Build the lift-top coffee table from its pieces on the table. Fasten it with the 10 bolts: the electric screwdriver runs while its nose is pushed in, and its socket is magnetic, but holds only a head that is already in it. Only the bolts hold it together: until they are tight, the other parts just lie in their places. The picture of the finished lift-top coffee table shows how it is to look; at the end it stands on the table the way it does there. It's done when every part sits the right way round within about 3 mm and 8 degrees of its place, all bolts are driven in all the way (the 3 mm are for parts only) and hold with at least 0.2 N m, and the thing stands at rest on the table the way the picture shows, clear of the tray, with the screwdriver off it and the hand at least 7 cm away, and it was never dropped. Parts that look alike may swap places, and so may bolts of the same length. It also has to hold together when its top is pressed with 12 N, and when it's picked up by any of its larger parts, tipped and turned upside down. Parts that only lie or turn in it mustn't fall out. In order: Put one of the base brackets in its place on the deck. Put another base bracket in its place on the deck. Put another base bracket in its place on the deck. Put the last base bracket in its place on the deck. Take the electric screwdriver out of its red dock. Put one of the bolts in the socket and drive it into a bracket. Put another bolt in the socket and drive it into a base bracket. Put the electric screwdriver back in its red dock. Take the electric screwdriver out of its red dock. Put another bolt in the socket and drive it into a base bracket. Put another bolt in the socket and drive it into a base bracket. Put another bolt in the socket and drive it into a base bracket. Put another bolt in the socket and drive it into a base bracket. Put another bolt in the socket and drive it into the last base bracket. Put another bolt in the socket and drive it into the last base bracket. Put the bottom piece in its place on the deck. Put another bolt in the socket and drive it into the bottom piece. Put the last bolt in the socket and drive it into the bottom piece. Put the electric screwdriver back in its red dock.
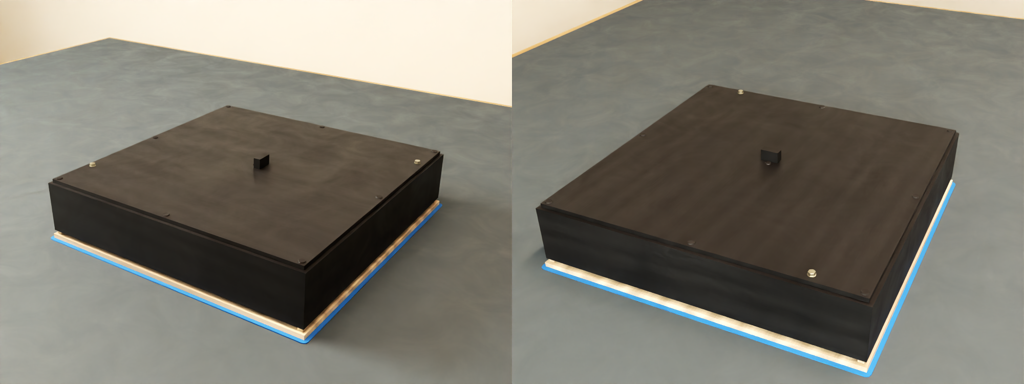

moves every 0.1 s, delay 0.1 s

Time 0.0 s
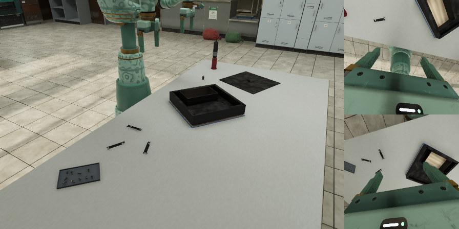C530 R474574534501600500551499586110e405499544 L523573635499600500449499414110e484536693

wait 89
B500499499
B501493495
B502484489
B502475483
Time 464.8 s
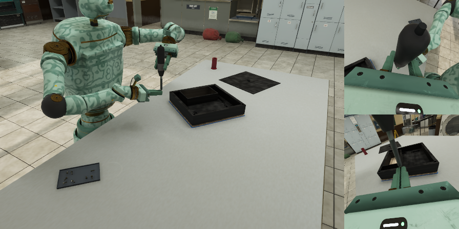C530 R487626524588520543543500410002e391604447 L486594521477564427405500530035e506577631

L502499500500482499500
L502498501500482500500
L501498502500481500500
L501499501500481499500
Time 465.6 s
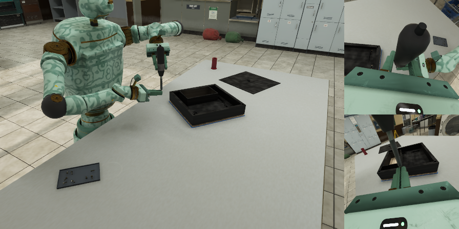C530 R487626524588520543543501410002e391604447 L488594521520564426404500473035e506567629

L500499501500481500500
L501499500500481500500
L502499501501481500500
L502499502500481499500
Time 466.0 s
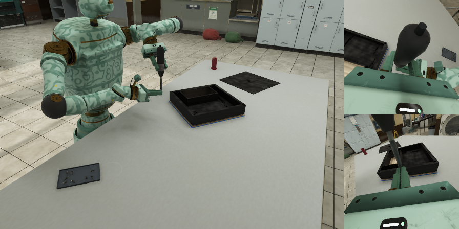C530 R487626524588520542543501410002e391604447 L489594521540564435415499447035e505561620

L501499503500482499500
L500498502500487499500
L499498500
L500497500
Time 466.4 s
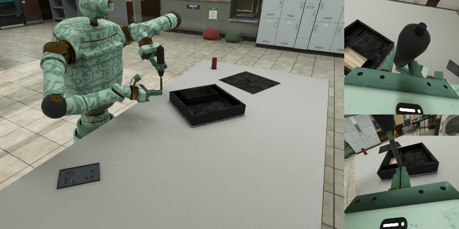C530 R487626524588520543543501410002e391604447 L489594522554564446429500429035e502552611

L500497501500500500500
hold
hold
hold
hold
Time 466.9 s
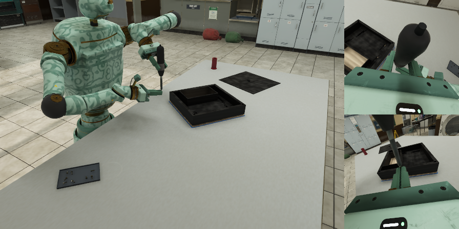C530 R487626524588520543543501410002e391604447 L490594522554564446429500429035e501552610

hold
hold
hold
L499497501
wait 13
L499499500
L498499499
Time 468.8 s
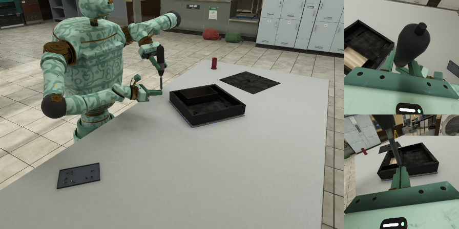C530 R487626524588520543543501410002e391604447 L490594522554564446429500429035e501551610

L498500499
hold
L500500501
L500500502
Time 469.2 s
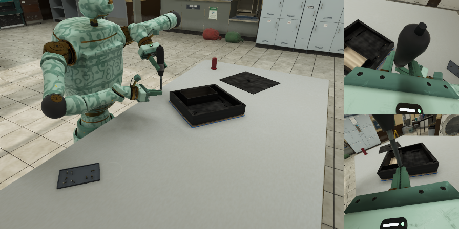C530 R487626524588520543543501410002e391604447 L489594521554564446429500429035e501552610

L498499502
L497499501
L499499499
L500499499500502500500
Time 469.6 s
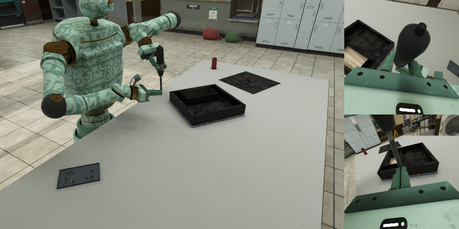C530 R487626524588520543543501410002e391604447 L489594522554564446429500429035e501552610

L499499500500510500500
L498499501500516500500
L497499500499518500500
L497499499500519500500
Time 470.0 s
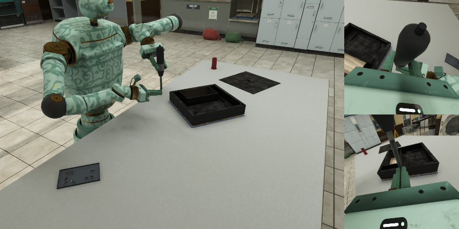C530 R487626524588520543543501410002e391604447 L489594521545564438419500442035e504556615

L498499499500519500500
L499499501499519501500
L498499502499519501500
L497498501500519500500
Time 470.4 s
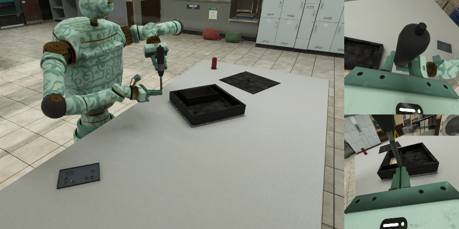C530 R487626524588520543543501410002e391604447 L488594521524564427405500468035e506565625

L496498499500518500500
L497499499500518500500
L498499501500519500500
L498498502499519500500
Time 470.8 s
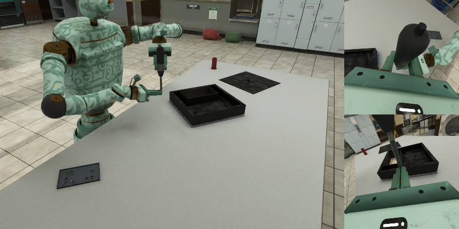C530 R487626524588520542543501410001e391604447 L487594521503564423400500496035e506570631

L497498502500519500500
L496499501500519500500
L497499500500519499500
L499499501500519500500
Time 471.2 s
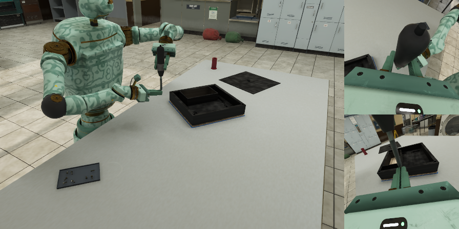C530 R487626524588520542543501410002e391604447 L486594521481564425403500525035e506575633

L499499503500519500500
L498498503500516499500
L498498501500509499500
L498497499
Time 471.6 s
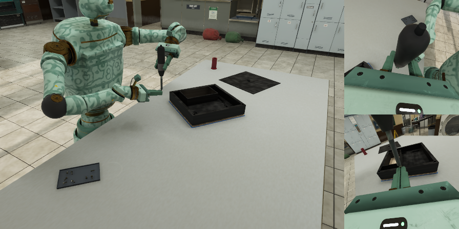C530 R487626524588520542543501410001e391604447 L486594522463564433413500549035e506579629

hold
L500498501
L500498501
hold
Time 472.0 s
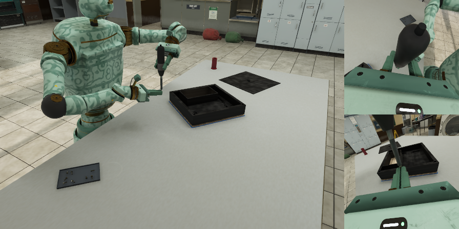C530 R487626524588520543543501410002e391604447 L485594521462564433413500550035e506579628

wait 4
L499498501
L499497501
hold
hold
hold
